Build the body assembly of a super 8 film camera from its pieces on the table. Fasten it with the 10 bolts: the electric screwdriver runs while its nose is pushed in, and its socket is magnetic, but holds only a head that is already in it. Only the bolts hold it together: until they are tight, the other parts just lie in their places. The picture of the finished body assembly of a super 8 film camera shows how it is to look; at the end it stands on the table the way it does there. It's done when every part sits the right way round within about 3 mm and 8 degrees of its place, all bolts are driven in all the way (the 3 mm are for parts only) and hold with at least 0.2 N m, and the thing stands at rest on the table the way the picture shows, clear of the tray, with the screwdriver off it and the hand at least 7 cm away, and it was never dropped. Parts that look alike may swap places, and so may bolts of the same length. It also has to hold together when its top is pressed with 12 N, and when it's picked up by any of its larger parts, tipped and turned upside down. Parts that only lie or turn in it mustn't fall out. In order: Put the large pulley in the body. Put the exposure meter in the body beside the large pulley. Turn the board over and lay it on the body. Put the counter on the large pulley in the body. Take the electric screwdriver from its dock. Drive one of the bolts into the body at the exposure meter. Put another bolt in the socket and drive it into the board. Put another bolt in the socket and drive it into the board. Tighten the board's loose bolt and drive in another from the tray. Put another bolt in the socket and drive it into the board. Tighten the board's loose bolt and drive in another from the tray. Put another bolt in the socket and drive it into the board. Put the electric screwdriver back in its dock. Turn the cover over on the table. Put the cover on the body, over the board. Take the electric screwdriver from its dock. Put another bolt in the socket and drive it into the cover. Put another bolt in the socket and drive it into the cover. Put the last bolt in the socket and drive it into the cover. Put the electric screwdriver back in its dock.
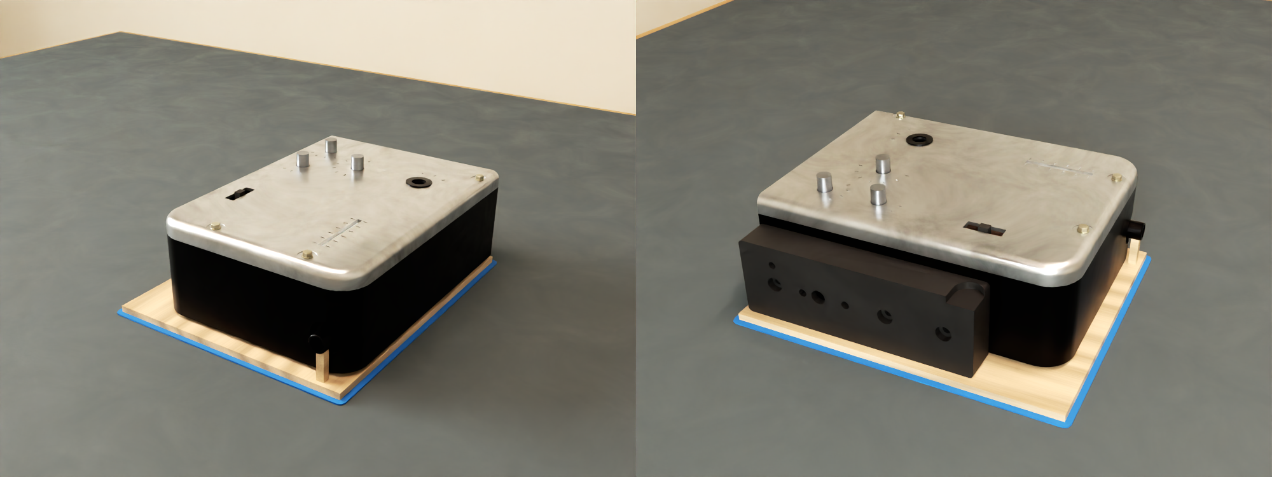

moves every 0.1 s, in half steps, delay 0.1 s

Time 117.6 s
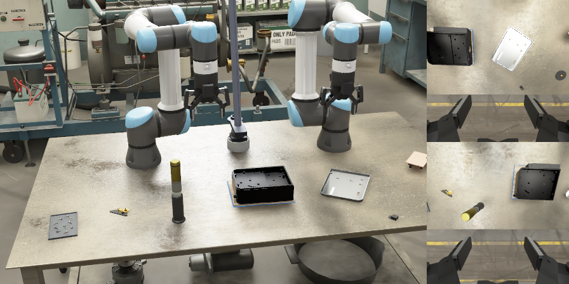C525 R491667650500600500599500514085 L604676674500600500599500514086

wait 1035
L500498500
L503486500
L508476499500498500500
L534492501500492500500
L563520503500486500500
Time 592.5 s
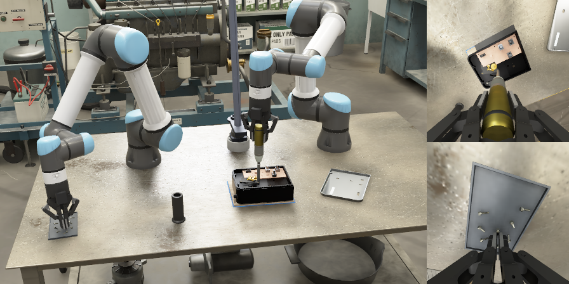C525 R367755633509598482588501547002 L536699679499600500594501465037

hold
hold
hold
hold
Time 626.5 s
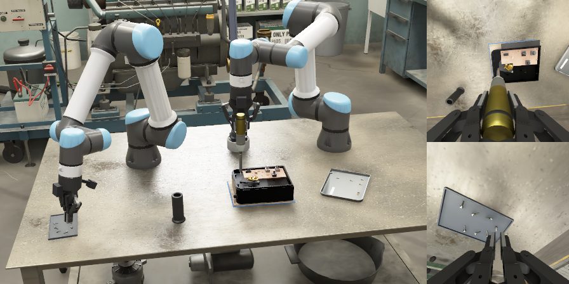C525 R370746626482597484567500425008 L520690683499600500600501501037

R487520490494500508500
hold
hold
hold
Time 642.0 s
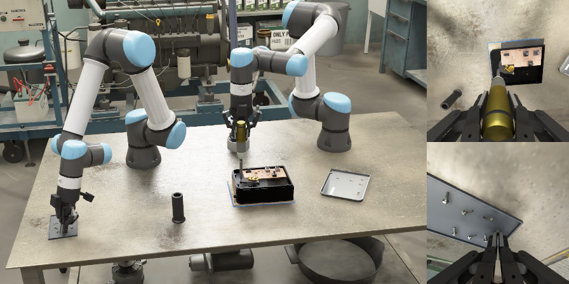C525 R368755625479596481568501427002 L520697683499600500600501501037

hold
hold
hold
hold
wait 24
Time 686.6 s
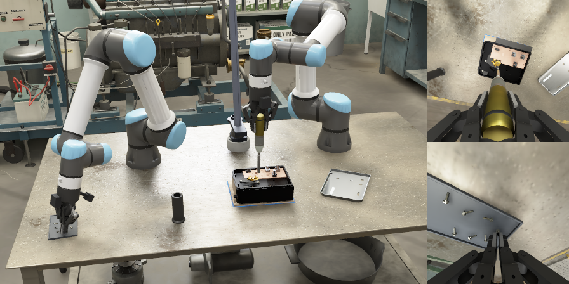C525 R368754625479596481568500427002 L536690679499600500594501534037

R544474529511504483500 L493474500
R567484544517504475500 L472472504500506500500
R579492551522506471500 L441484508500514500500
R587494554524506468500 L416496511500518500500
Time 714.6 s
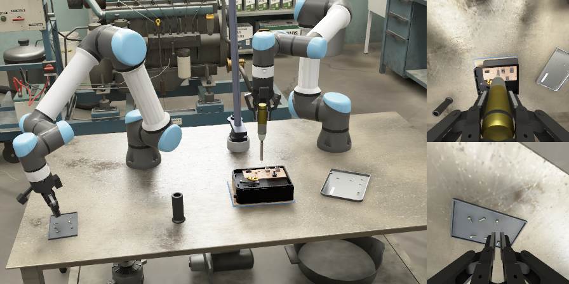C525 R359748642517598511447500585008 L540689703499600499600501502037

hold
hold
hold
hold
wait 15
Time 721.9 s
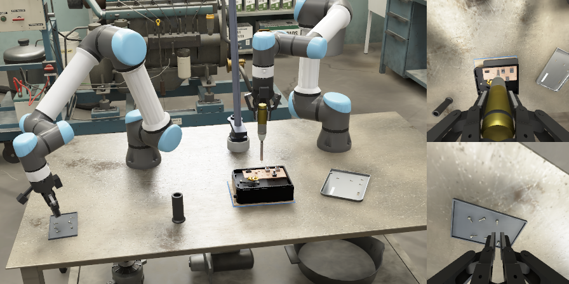C525 R359748642517598511447500585008 L540689703499600499600501502037

hold
hold
hold
hold
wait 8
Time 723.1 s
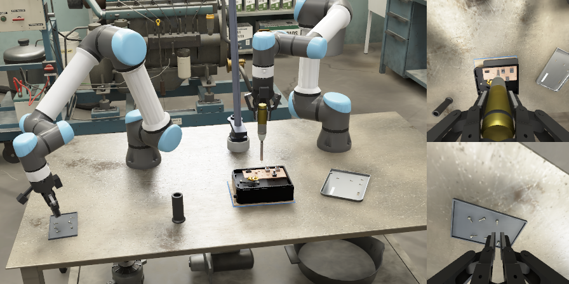C525 R359748642517598511447500585008 L540689703499600499600501502037

hold
hold
hold
hold
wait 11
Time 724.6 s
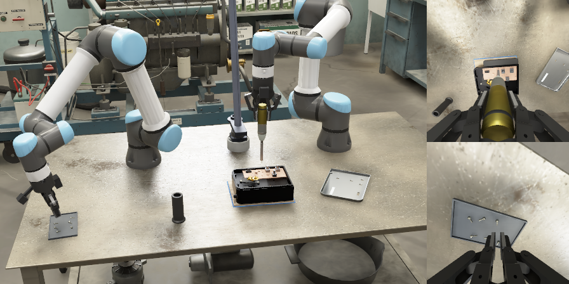C525 R359748642517598511447500585008 L540689703499600499600501502037

hold
hold
hold
hold
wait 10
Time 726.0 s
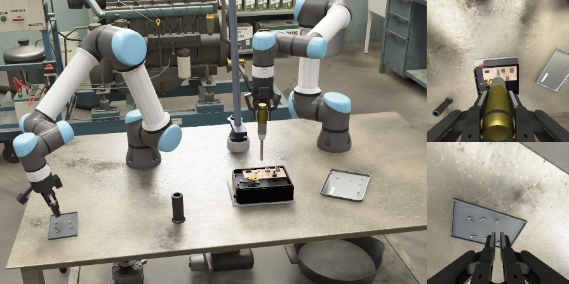C525 R359748642517598511447500585008 L540689703499600499600501502037

hold
hold
hold
hold
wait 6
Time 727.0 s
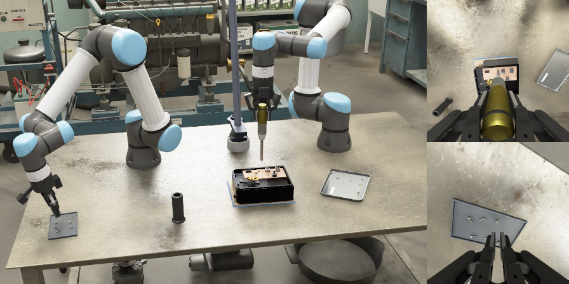C525 R359748642517598511447500585008 L540689703499600499600501502037

hold
hold
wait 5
R500510500500502500500 L500506500
R498520499500504500500 L499514502
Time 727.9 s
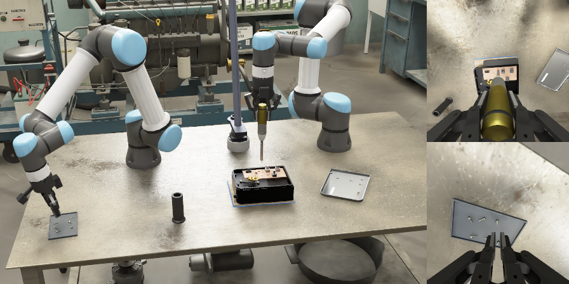C525 R359749642517598511447500585008 L540689703499600499600501502037

R498526499 L499522502
R498524499 L500524500
R500520500 L502522501
R500514500 L500512500
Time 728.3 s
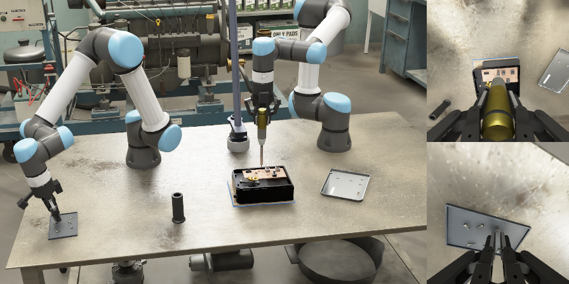C525 R359754642518598511448500586008 L540694703499600499600501502037

R500508497 L500506500
L500504500
R501502498 L500502500
R500502500500502500492 L502500501
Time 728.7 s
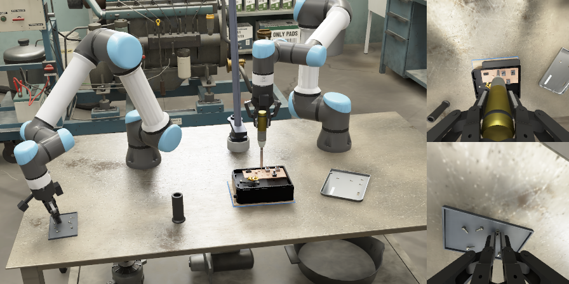C525 R359755641517598511448500586008 L540696703499600499600501502037

L503500500
R500502500 L502500497
hold
L500500497
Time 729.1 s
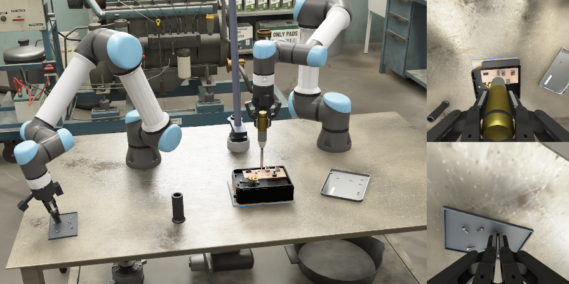C525 R358755641517598511449500586002 L541696703499600500600501502037

L498502499
L497502500
hold
L500498503
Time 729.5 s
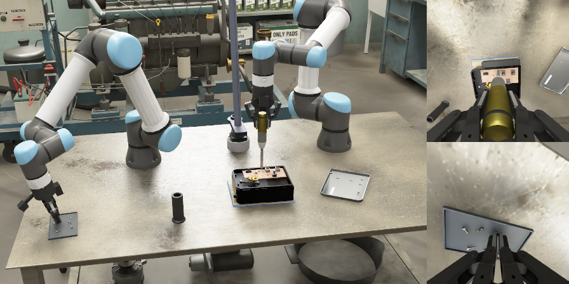C525 R358755641517598511449500586002 L540697703500600499600500502037

L502498501
L501496498
hold
L498498499
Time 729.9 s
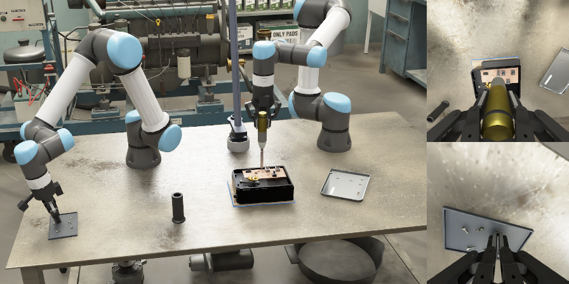C525 R358755641517598511449500586002 L541697703499600499600501502037

hold
hold
hold
hold
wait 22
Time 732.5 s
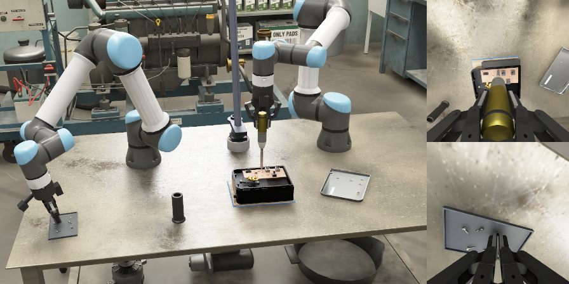C525 R358755641517598511449500586002 L540697703499600499600501502037

hold
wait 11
L498500499
hold
L499500502
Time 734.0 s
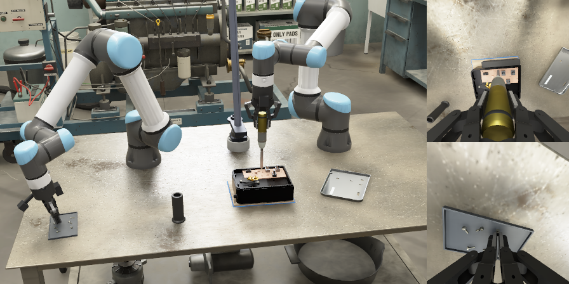C525 R358755641517598511449500586002 L540697702500600499600500502037

L499502502
L500504500
L500502500
L502500501
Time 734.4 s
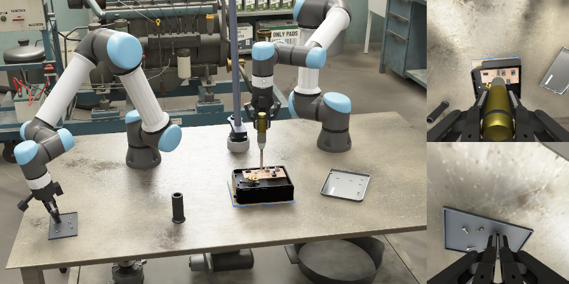C525 R358755641517598511449500586002 L540698703499600499600501502037

L502500501
L503502500
L501502498
L500502497
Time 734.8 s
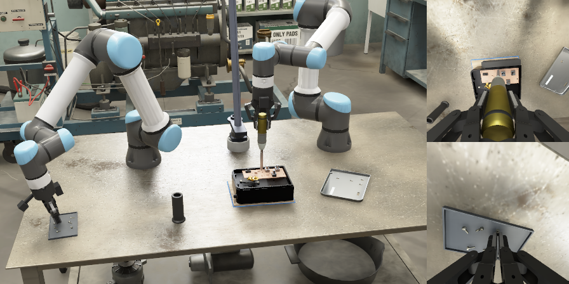C525 R358755641517598511449500586002 L541698703499600499600501502037

L498502499
L498500503500500500500
hold
L500500503
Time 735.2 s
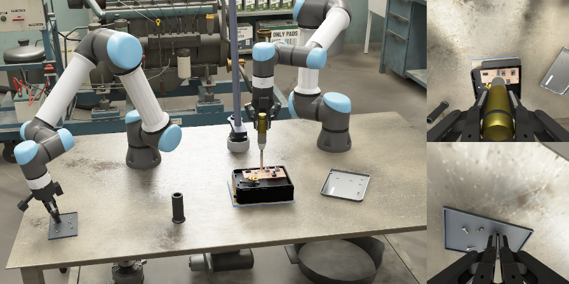C525 R358755641517598511449500586002 L540698703499600499600501502037

L502500501
L503500500
hold
L500502500
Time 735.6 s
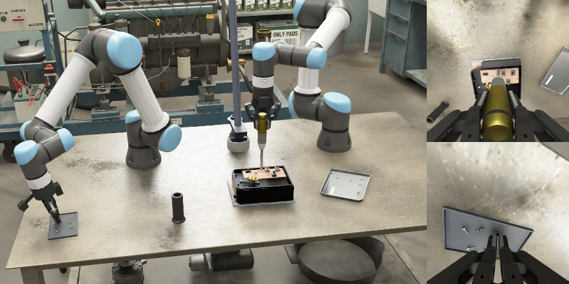C525 R358755641517598511449500586002 L541698703499600499600501502037

hold
L499500502
hold
hold
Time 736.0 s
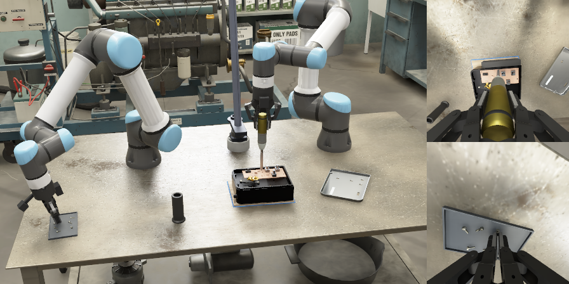C525 R358755641517598511449500586002 L540698703499600499600501502037

hold
hold
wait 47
L501504498
L501506498
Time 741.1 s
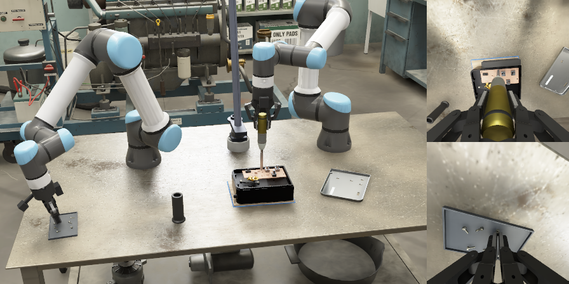C525 R359755641517598511449500586002 L540698703499600499600501502037

L500510500
hold
L500508500
hold
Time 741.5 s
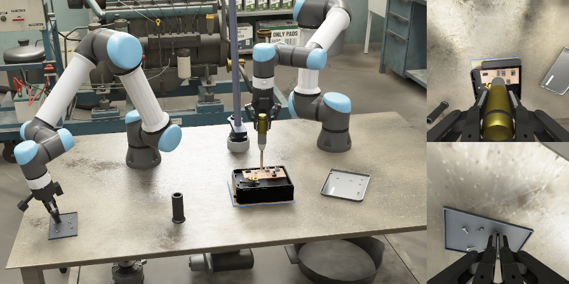C525 R359755641517598511449500586002 L540699703499600499600501502037

hold
hold
hold
hold
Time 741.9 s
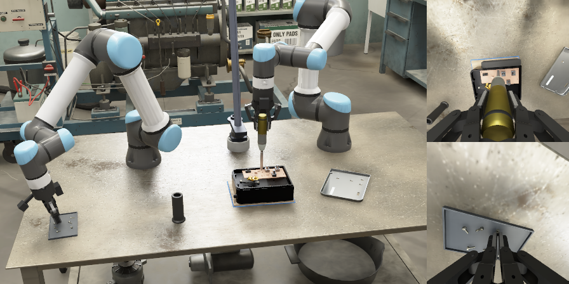C525 R359755641517598511449500586002 L541699702499600499600501502037

hold
hold
hold
hold
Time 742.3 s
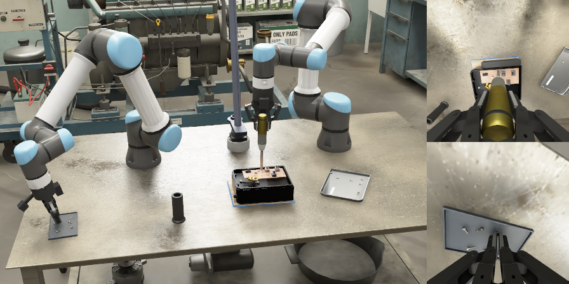C525 R359755641517598511449500586002 L541699703499600499600501502037

hold
hold
hold
hold
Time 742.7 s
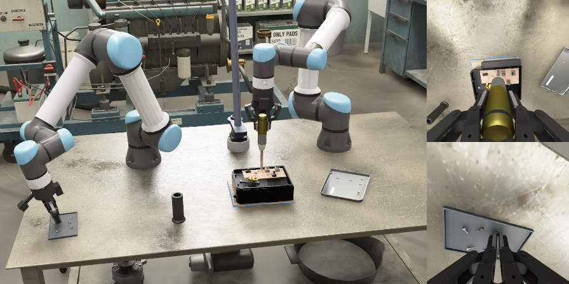C525 R359755641517598511449500586002 L541699703499600499600501502037

hold
hold
hold
hold
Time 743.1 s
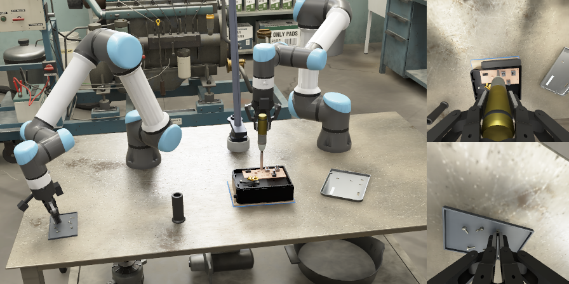C525 R359755641517598511449500586002 L541699703499600499600501502037

hold
hold
hold
hold
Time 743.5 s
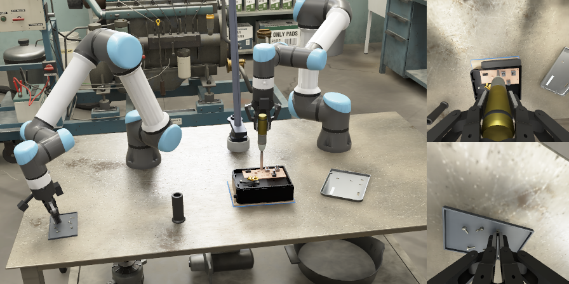C525 R359755641517598511449500586002 L541699703499600499600501502037

hold
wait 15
L500496500
L500486500
L500472500
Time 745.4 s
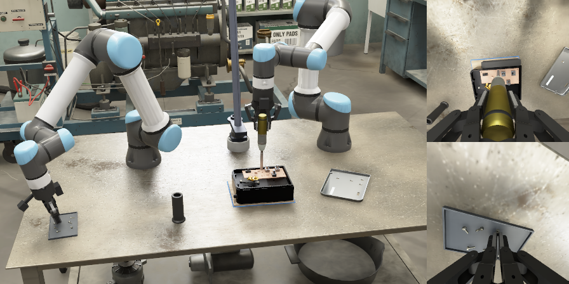C525 R359755641517598511449500586002 L541699703499600499600501502037

L500452500
L500452500
L500464500
L500478500
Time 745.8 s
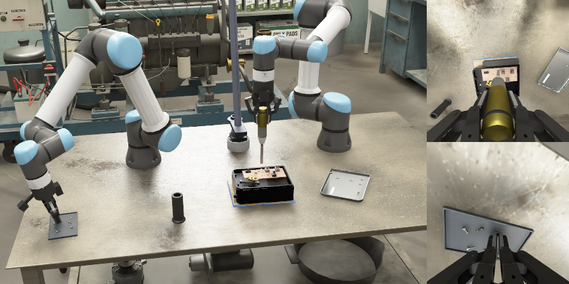C525 R359755641517598511449500586002 L541690703499600499600501502037

hold
hold
hold
hold
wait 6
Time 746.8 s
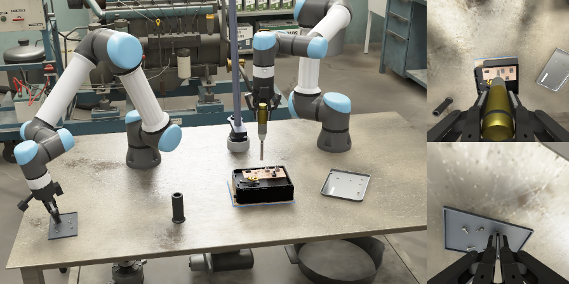C525 R359755641517598511449500586002 L541689703499600500600501502037

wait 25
R502490501
R503476502
R520470507498518509500
R541478516497538518500
R557484524496554525500
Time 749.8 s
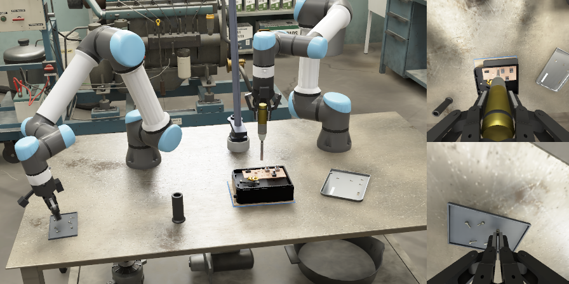C525 R360751642516598510453499588002 L541689703499600500600501502037

R566492528496562528500
R569494528495564529500 L496486499
R569496528497564530500 L490474497
R568496530502564530500 L466476492500502500500
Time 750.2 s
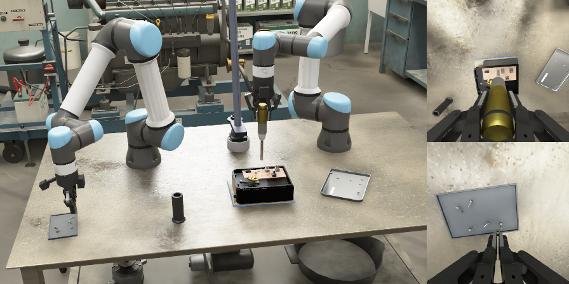C525 R376749648496600502503498600002 L540687702499600500600501502037

R567494531506564528500 L437488484500504500500
R568496533512566524500 L417498479500506500500
R568498533516566522500 L413500476499506502500
R571498532520566523500 L410502476499506502500
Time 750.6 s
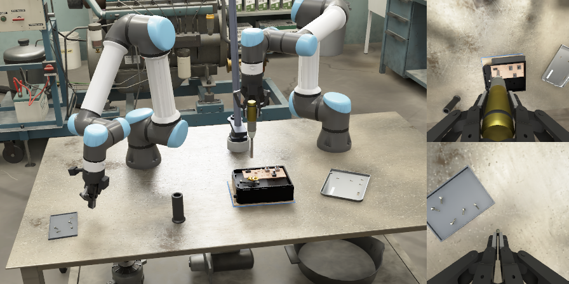C525 R389748654481598511545499589002 L528685700500600499600500499037

R570496531521564521500 L410504479500506503500
R571494529523564520500 L409504480502506501500
R574494529525566514500 L409504480500506500500
R575496530528566509500 L408502482499506502500
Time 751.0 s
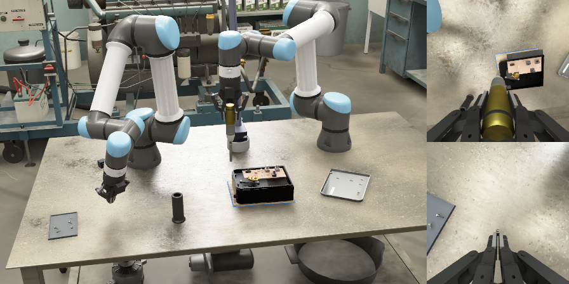C525 R407747662477589538585500552002 L506686694500600500600500494037

R577498531529566505500 L408502482
R577498531532568502500 L407504479500504503500
R576496529531568499500 L411506477499506502500
R576496526532568497500 L420506479499506502500
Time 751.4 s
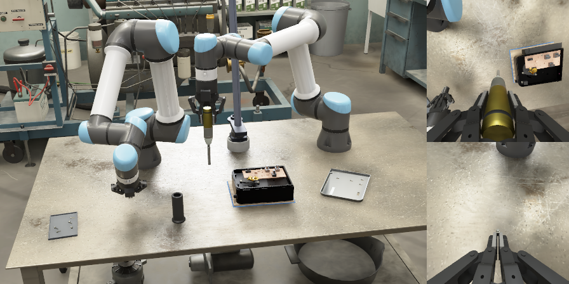C525 R423746669498578562600499506002 L486687690500600500600500490037

R576494523530568493500 L433506482
R577494524529570489500 L457510490502502501500
R579494525525570484500 L484516498
R580496527526568480500 L497512500499502502500
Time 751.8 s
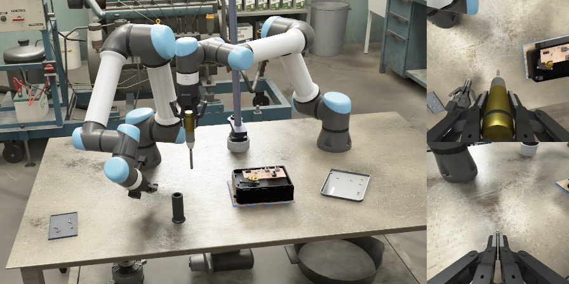C525 R438746674529565570593499463002 L474689687500600500599500488037

R580496527524568478500
R580492527520566480500 L500498500
R580488524516560482500
R573488526513542487500
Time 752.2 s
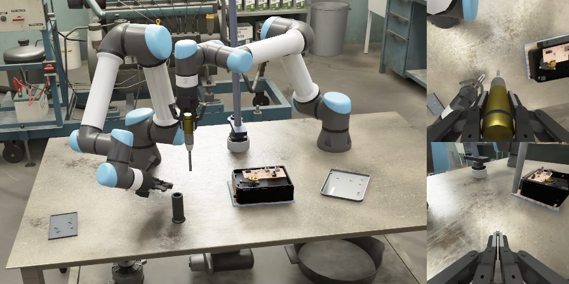C525 R458745681571546553560499420002 L474691688499600499599501487037

R564492529507524490500
R547494524502512494500
R531496516500506497500
R514498505
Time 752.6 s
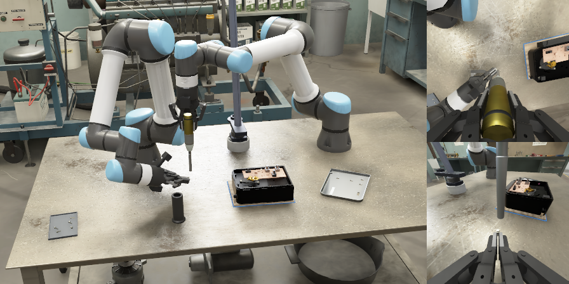C525 R470743686581539543547500412002 L474691687499600499599501487037

hold
hold
hold
hold
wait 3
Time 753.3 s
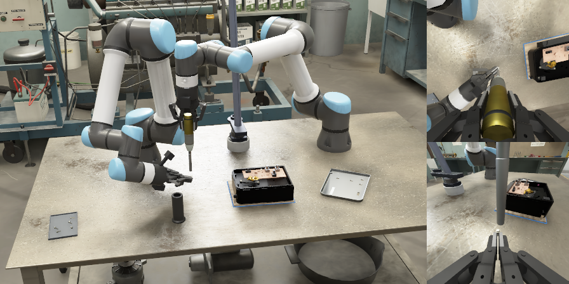C525 R471743687582539543547500411002 L474691687499600499599501487037

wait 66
L500500500500502500500
L500504503500510500500
L504510505500518500500
L505514506500524500500
L504514505500526500500
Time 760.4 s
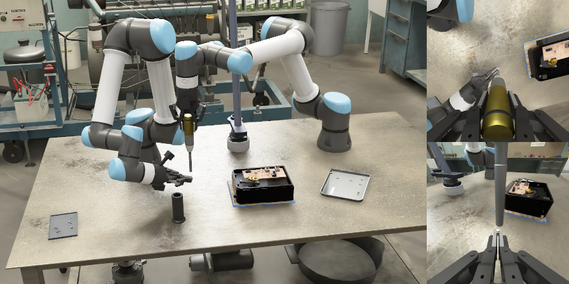C525 R471743687582539543547500411002 L474692688499600500598501480037

L502512504500516500500
R500498500 L502508504500506500500
L500504503
hold
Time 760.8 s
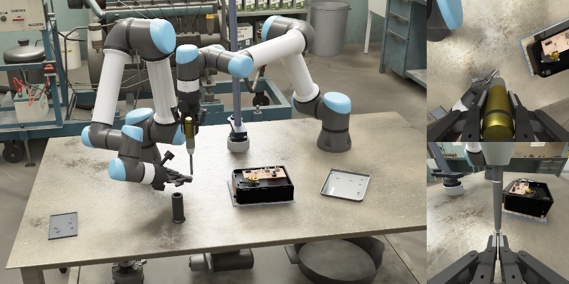C525 R471743687582539543546500411002 L475695689499600500595501468037

hold
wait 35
L500498497
L500500497
L501502498
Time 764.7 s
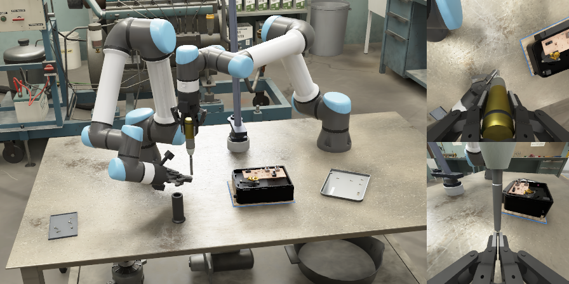C525 R471743687581539543547500411002 L474696689499600500595501468037

hold
hold
L498500499
hold
hold
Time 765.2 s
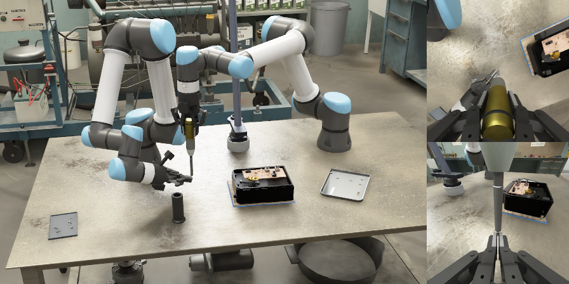C525 R471743687581539543546500411002 L474696689499600500595501468037

L500500500
L502500501
L503500500
hold
